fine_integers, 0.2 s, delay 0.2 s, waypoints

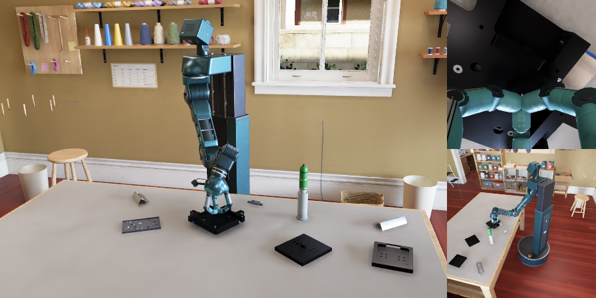R 369 421 796, 0 -1 -100, -100 4 0, 0, tips 0 -8 136, 7 4 136, -7 4 137. Base. Camera 1413 1521 1548, -67 -68 -30, -70 71 -3
36921,42062,79565,21725,-22565,60,0,0,-848,13641,681,393,13625,-686,396,13673,0,0,0

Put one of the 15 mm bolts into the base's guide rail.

36936,42074,79317,21728,-22577,55,0,0,-595,13473,588,397,13624,-583,294,13574,-13,-2,7
